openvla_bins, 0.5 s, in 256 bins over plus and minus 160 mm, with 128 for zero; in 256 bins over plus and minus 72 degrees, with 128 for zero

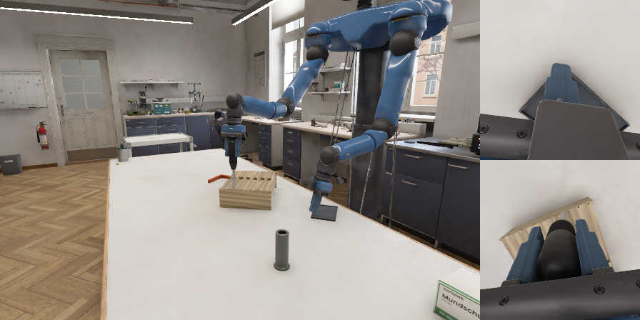R -33 -26 1207, -5 100 6, -91 -7 40, 36. L 297 197 1137, -23 96 18, -18 -22 96, 0. Base. Camera 501, -2 -97 -23

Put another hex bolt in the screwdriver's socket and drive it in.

128 128 128 128 128 128 76 128 128 128 128 128 128 1 128 128 128
